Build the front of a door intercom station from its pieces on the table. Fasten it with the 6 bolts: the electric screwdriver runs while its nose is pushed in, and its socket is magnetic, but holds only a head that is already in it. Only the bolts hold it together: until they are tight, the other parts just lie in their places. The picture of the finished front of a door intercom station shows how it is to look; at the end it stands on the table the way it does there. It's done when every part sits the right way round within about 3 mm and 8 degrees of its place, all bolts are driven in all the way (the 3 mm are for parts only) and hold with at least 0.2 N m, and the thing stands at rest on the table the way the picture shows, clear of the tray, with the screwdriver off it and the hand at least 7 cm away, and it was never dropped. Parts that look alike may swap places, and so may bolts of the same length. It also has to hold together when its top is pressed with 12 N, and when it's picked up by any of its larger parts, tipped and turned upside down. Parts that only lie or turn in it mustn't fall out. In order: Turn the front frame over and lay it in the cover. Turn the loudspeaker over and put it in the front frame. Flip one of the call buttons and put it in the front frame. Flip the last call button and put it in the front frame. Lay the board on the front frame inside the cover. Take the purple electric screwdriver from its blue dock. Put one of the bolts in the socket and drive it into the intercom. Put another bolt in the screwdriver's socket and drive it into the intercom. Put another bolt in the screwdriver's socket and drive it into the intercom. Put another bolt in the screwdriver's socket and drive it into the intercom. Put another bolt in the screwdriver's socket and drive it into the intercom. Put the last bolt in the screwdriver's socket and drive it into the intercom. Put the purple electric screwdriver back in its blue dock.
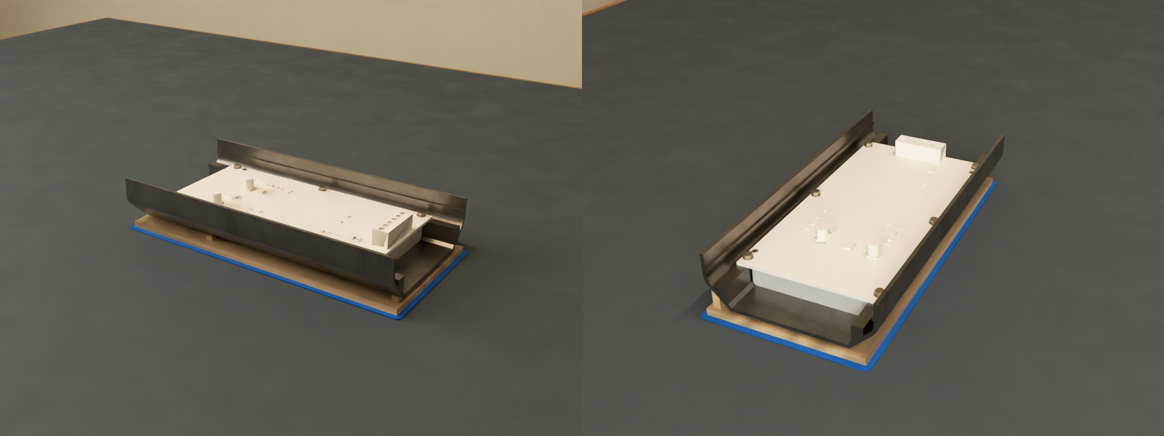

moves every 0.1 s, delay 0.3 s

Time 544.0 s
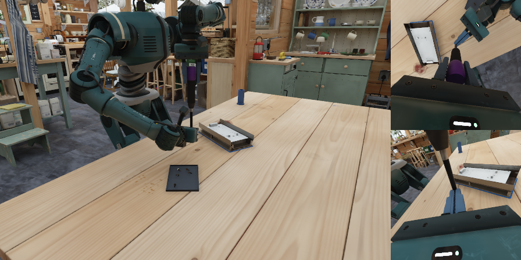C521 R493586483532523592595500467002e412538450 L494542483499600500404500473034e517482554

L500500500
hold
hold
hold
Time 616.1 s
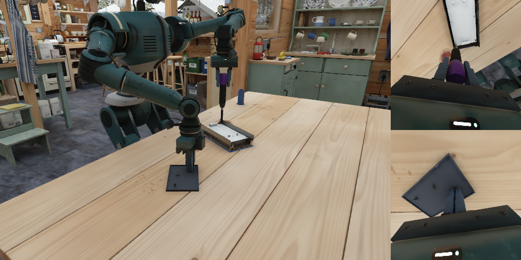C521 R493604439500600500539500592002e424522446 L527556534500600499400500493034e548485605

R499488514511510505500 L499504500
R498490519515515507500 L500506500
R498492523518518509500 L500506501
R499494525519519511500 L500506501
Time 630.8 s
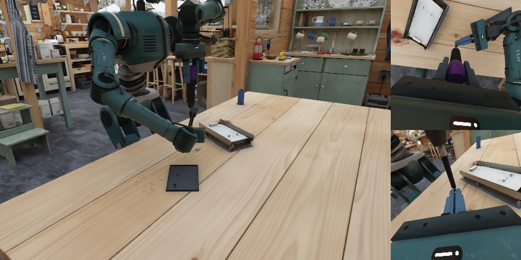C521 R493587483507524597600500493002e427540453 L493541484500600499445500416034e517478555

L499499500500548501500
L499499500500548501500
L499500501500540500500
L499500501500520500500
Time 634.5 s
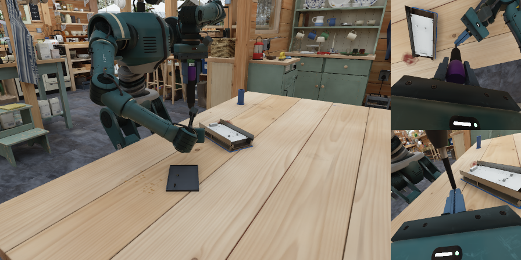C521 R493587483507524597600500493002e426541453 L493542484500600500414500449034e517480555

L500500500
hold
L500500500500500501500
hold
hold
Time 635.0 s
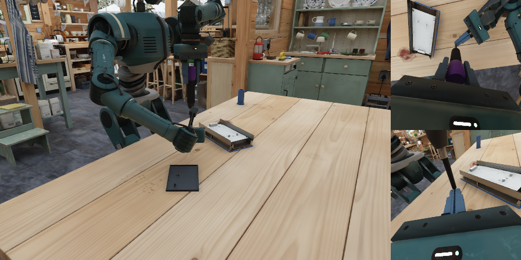C521 R493587483507524597600500493001e426541453 L493542484500600499417500444034e517480555

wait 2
R500500500501500500514
R500500500501500500513
R500500500500500500500
hold
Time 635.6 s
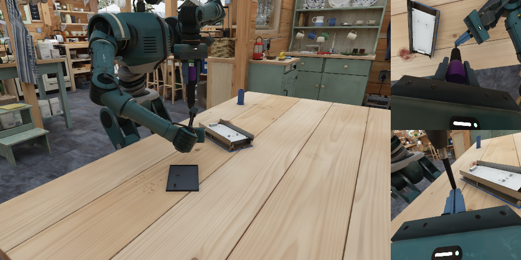C521 R493587483507524597600500493001e426541453 L493542484500600500417500444034e517480555

L500498500
L500496500
L501493500
L502490500500501499500
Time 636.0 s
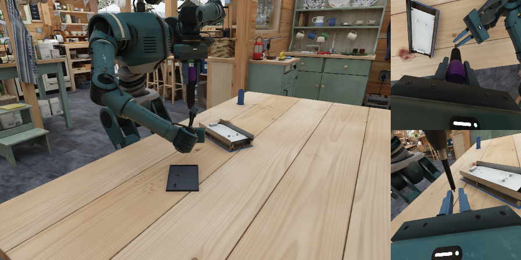C521 R494587483507523597600500493014e426541453 L493542484499600500417499444034e517480555

R499500497 L506489500500503499500
R499499492499501502500 L512491501500505500500
R499498488497502506500 L521495502500508500500
R498499483495503512500 L530501501500512500500
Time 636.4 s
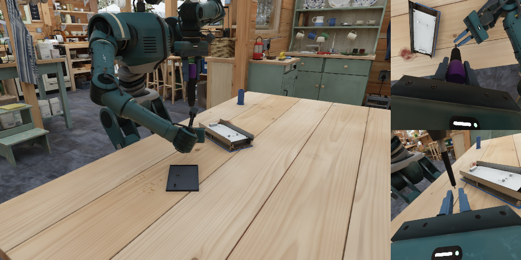C521 R493587483507523597600500493014e426541453 L494539484500600499416500445034e517479555

R496501480492505520500 L536506501500515500500
R495503479489507528500e502481493 L541511502500517500500
R495504480487509532503 L542513502500518500500
R494505480485512535500 L539514502500517500500
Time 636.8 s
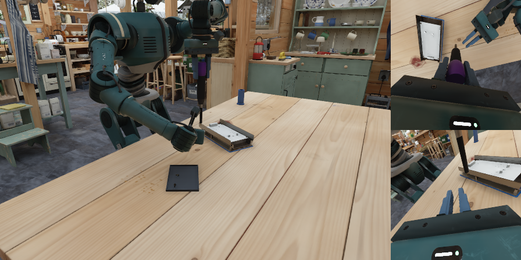C521 R493586477507530595598513488014e427539452 L505538484500600500409500458034e520480557

R493506480483515536496 L533514502500514500500
R494505479482517534500 L525513501500511500500
R494505479482520532500 L518512501500508499500
R494505480481523529500 L509511500
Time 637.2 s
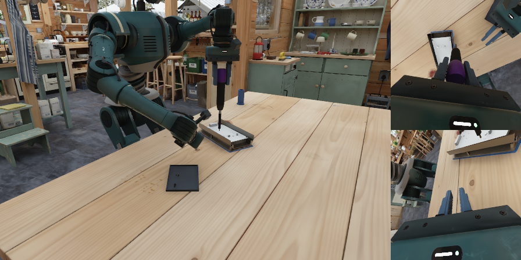C521 R491588468501551586578553467017e427530449 L522545485500600500401499483034e525485560

R494505479480525528500 L503509500500501500500
R495504479481527526500 L500506500
R495504479480530523500e494480495 L500504500
R495504478479531520500
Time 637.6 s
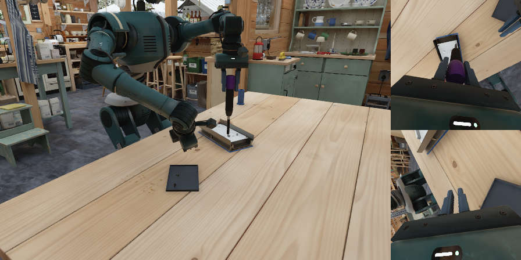C521 R488590459497573568532565431012e425522446 L529550485500600500400500492034e527489560

R495503477480533517500
R495502477480534513500
R496502477480535511500
R496502478481536508500
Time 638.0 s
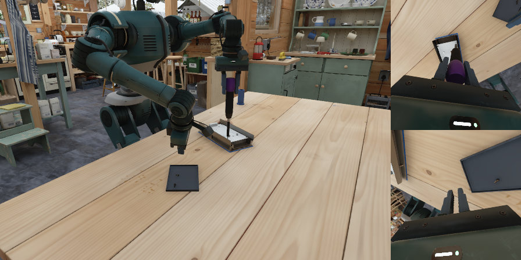C521 R486592449495589545476542413012e422514444 L529552485500600500400500492034e527490560

R496503479482535505500
R496506481484531503500
R497509485487525502500e501494500
R498511490491517501500
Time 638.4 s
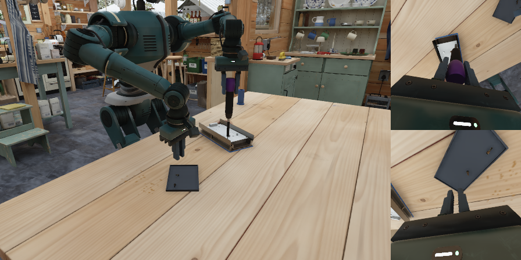C521 R484593439499598518429512431012e418508442 L529552485500600500400500492034e527490560

R499510495494510500500
R498508498
R499505500
R500503500
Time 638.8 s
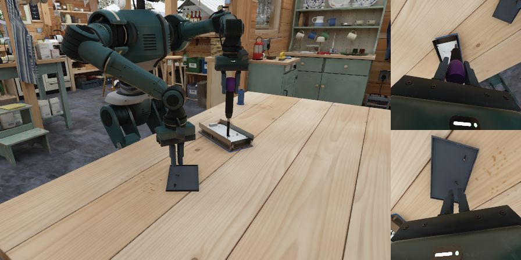C521 R483597434500600501410500457012e417506442 L529552485500600500400500492034e527490560

hold
hold
hold
hold
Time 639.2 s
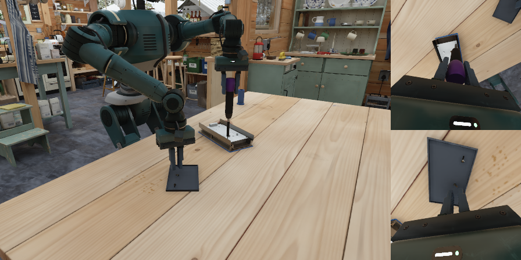C521 R482599433500600500409500459012e418507442 L529552485500600500400500492034e527490560

hold
hold
hold
hold
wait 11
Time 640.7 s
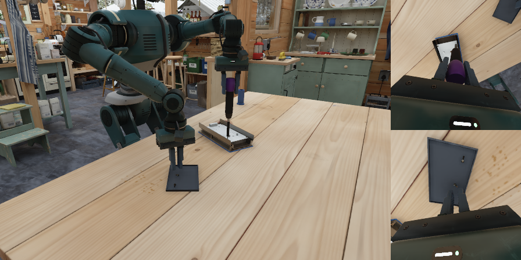C521 R482599433500600500409500458012e418507442 L529552485500600500400500492034e527490560

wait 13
R500502500 L500499499
R500504500 L500500498
R499506500 L500501497
R499508500 L501502497
R500508500 L501502497
R500507500 L500502498
R500505500 L500502499
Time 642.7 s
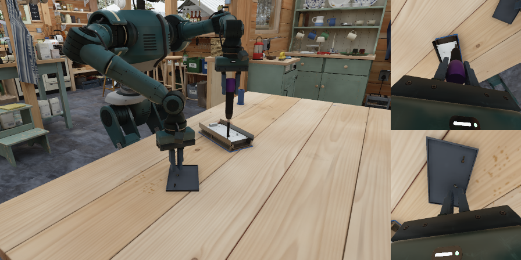C521 R482600433500600500409500459012e418508442 L529553485500600500400500492034e526490559

R500504501 L500501499
R500503501 L500500500
R500502500 L500500500
hold
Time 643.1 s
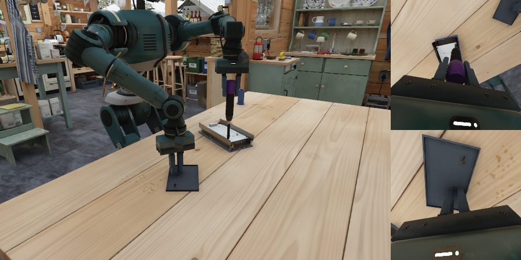C521 R482604433500600500409500459012e419509443 L529554484500600500400500492034e526491558

hold
R499501500500500500488
hold
R500501500
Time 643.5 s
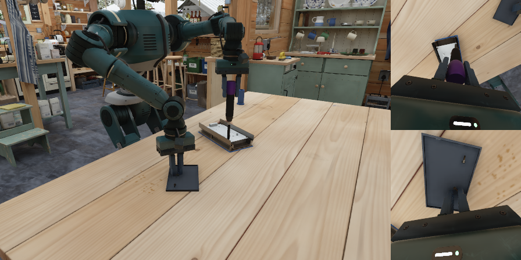C521 R482604433500600500409500458012e419510443 L529555484500600500400500492034e526492558

L500500500
hold
hold
hold
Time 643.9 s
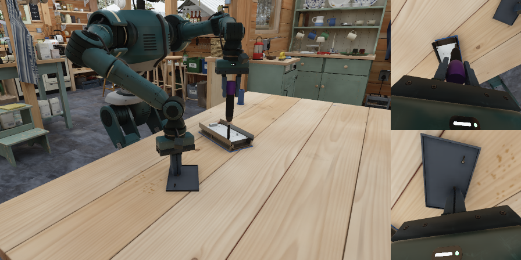C521 R482604433500600500409499458002e419510443 L529555484500600500400500492034e526492558

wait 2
L499500500
hold
L500500500
L500500500
hold
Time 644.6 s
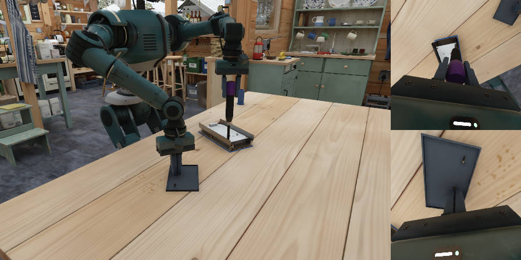C521 R482604433500600500409500458002e419510443 L529555484500600500400500492034e526492558

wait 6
R500500500
R500498500 L501500500
R500494501501499500500 L501501500
R501489503502496500500 L500502501
R501487507505490500500 L499503500
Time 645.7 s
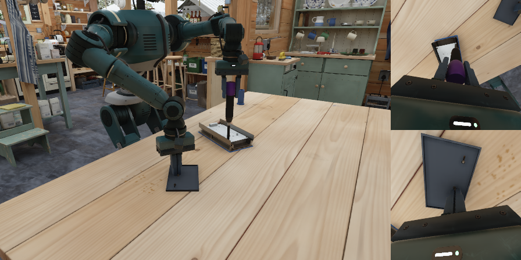C521 R482604433500600500409500458002e419510443 L529555484500600500400500492034e526492558

R502488512509483501500 L500503500
R503490516513477501500 L500505500
R504493522517471501500 L500506500
R505494525519466499500 L500506501
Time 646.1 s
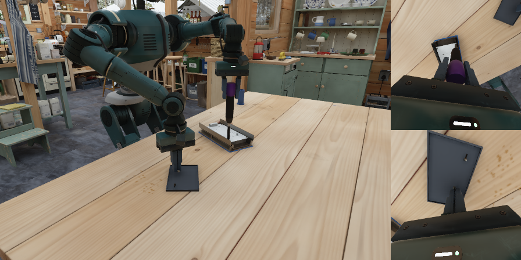C521 R482600435499600504412501452002e418508442 L529556484500600500400500492034e526493558

R505495526520465495500 L500506501
R505496525521466492500 L500506500
R505496526522467488500
R505495525523469485500
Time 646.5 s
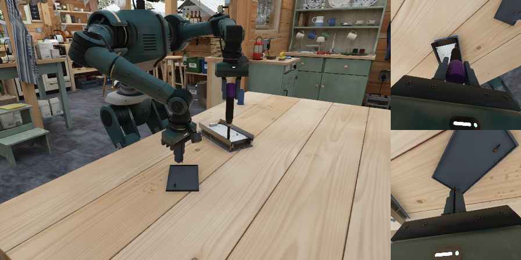C521 R484597444492596526440516421002e422511443 L529557484500600500400500492034e526493558

R505495525523470482500
R506495524522472478500
R506494523521474475500 L500506500
R506494523521476473500
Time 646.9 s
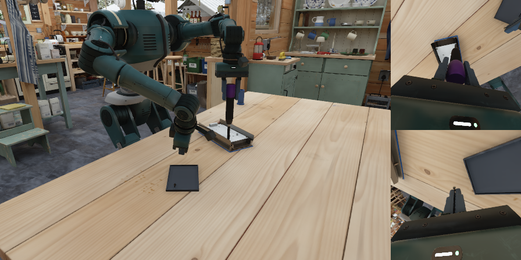C521 R486595455488585551489550414002e426517445 L529557484500600500400500492034e526493558

R506494523520479471500
R506494522520481468500e500515505
R506494520518484467500
R507495521517486465500
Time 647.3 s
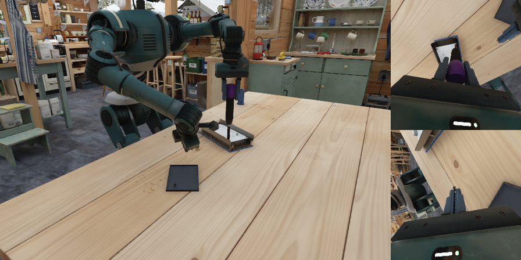C521 R489592465491568573541569440002e428525448 L529557484500600500400500492034e526493558

R507495521516489463500 L500505500
R506495519515491465500
R505495515513493469500
R504496511510495476500
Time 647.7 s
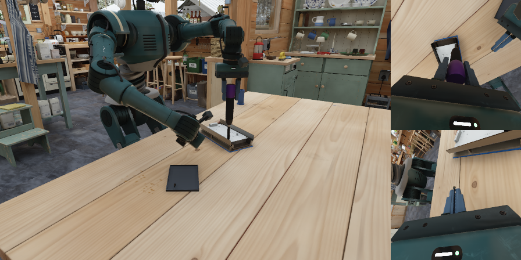C521 R491590475500547588584548474002e428532450 L529558484500600500400500492034e526494558

R502498508506496484500
R501499504503498490500
R501500502502499496500
hold
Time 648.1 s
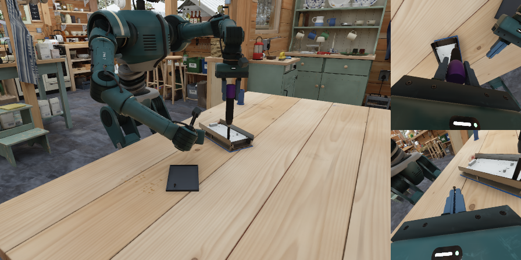C521 R493587482507527596599509490002e427539454 L529558484500600500400500492034e526494558

R500500500500500500500
hold
hold
hold
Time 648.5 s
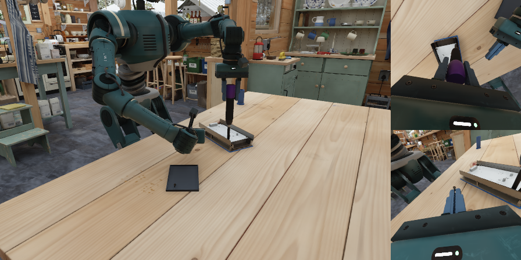C521 R494587483507523597600500493002e428541455 L529558484500600500400500492034e526494558

hold
hold
hold
hold
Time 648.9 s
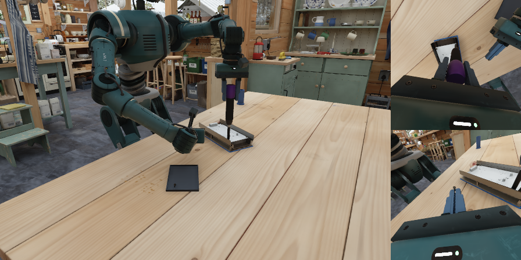C521 R493587483507523597600500492002e427541455 L529558484500600500400500491034e526494558

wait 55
L500503500
L500500500
L499497500
L499493500
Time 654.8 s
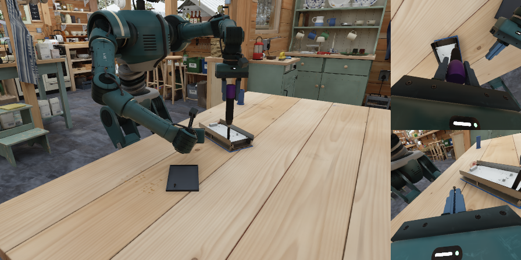C521 R493587483507523597600500492002e427541455 L529558484500600500400500492034e526494558

L499487500
L496479501
L490478501
L482477501
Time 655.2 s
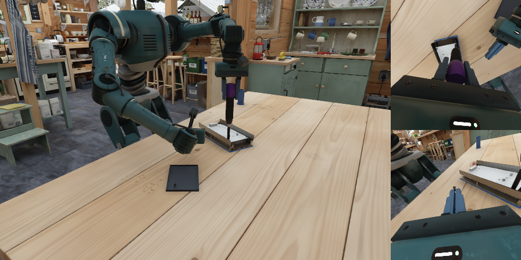C521 R494587483507523597600500492002e427541455 L529556483500600500400500492034e526493558

L471476501
L462476501
L455478501
L455481501
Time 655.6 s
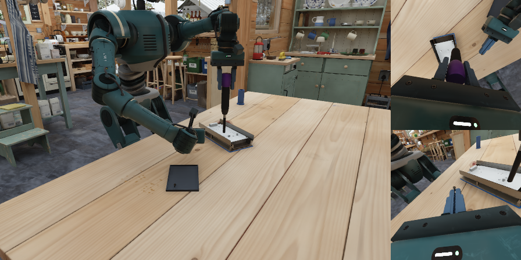C521 R493587483507523597600500492002e427541455 L523546484500600500400500492034e525488559

L458484501
L464488501
L473494500
L482500500
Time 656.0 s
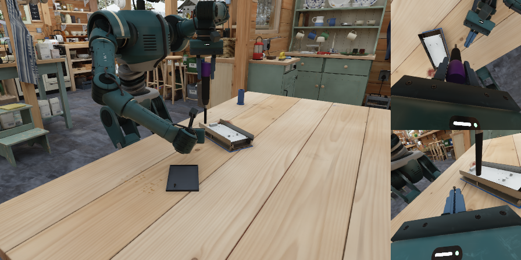C521 R493587483507523597600500492002e427541455 L504538484500600500400500492034e522481558

L491505500
L497506500
L499505500
L500503500
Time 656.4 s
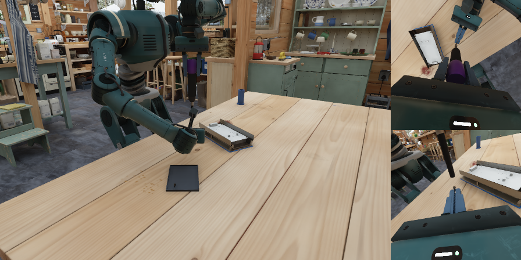C521 R493587483507523597600500492002e427541455 L494536484500600500400500492034e518478555

hold
hold
hold
hold
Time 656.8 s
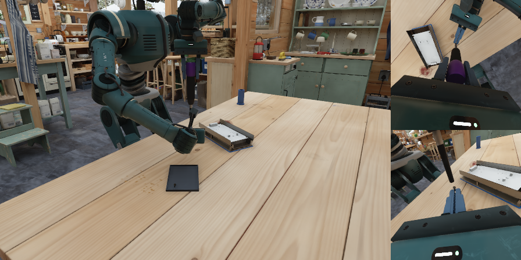C521 R493587483507523597600500492002e427541455 L493538484500600500400500492034e518480555

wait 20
L500500500
L500501500
L500503500
L500505500
L500505499
L500504499
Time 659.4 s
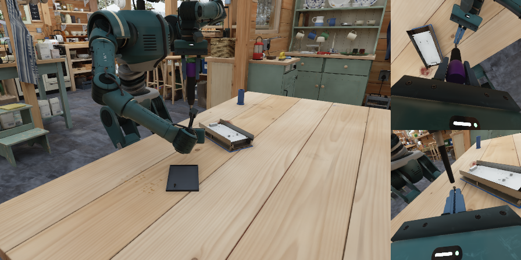C521 R493587483507523597600500492002e427541455 L493539484500600500400500492034e518480555

L500503500
hold
L500500500500487500500
L500500500500468500500
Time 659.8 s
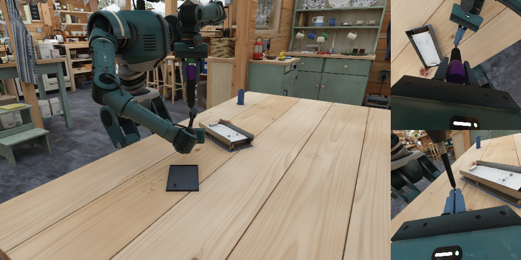C521 R493587483507523597600500492002e427541455 L493541484500600500400500492034e518481555

L500499500500456500500
L500499501500452500500
R501499500 L500500501500452500500e496490501
L500500500500452500500
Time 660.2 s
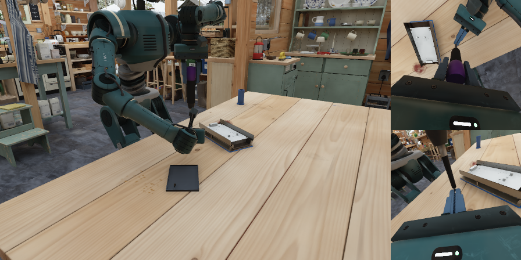C521 R493587483507523597600500492002e427541455 L493542484500600500405500470034e518481555

L500499500500477500500
L499499500500516500500
L499499500500541501500
L499499500500548501500
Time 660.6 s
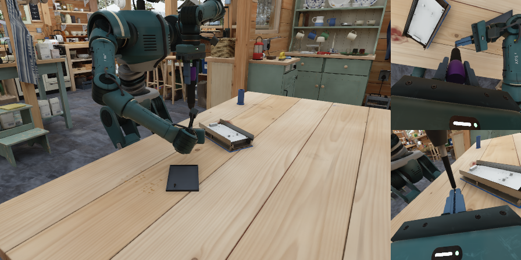C521 R494587483507523597600500492002e427541455 L494542484500600500449500414034e516477555

L499499500500548501500
L499499501500548501500
L500500501500535501500
L500500500501515501500
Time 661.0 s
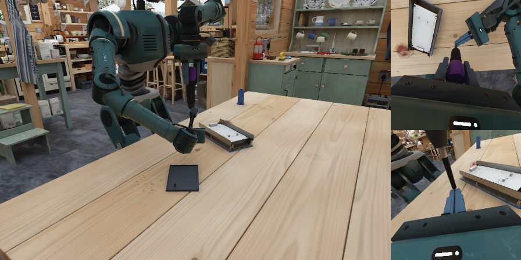C521 R494587483507523597600500493002e427541455 L493542484500600500416500445034e517479555

hold
hold
hold
hold
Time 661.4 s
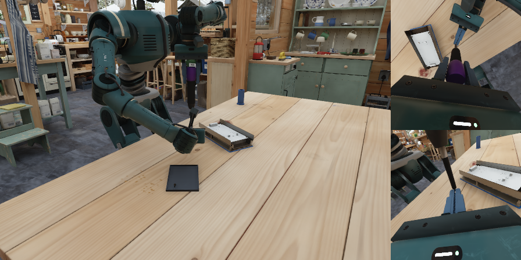C521 R494587483507523597600500492002e427541455 L494542484500600500400500492034e518481555

hold
hold
hold
hold
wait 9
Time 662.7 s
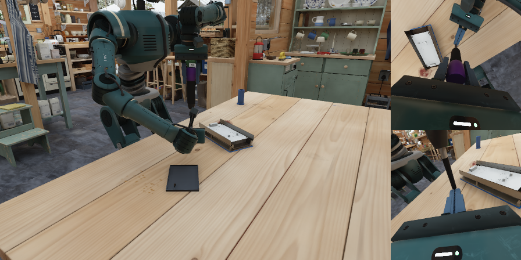C521 R494587483507523597600500492001e427541455 L493542484500600500400500492034e518481555

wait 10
L500498500500495501500
L500498500500482501500
L500498500500471500500
L499499500500467500500
L500499500500472500500
L500499500500485501500
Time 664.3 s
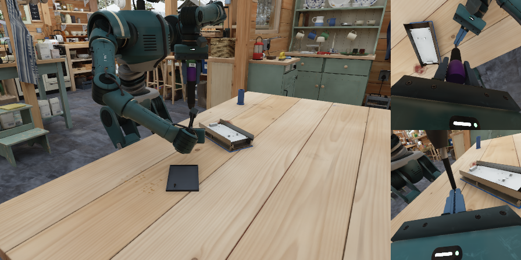C521 R494587483507523597600500492002e427541455 L494542484500600500403500474034e518481555

L500500500500496501500
hold
L500500500
hold
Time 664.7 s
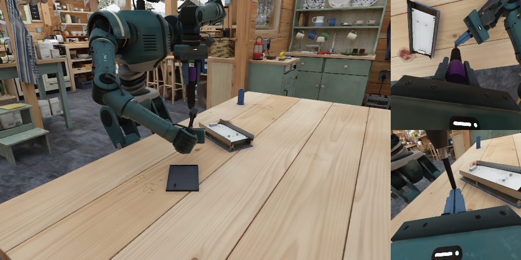C521 R494587483507523597600500492002e427541455 L494542484500600500417500444034e517480555

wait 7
R500500500500500500514
R500500500500500500512
hold
L500499500
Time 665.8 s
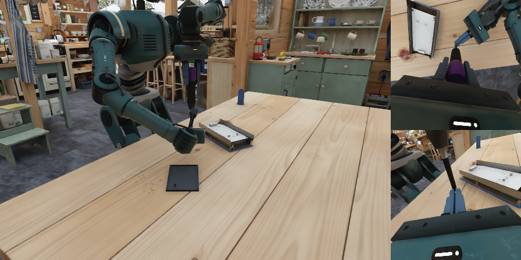C521 R494587483507524597600500492002e427541455 L494543484500600500417500445034e517480555

L500498500
L500496500
L501492501
R499500499 L503489502500501499500
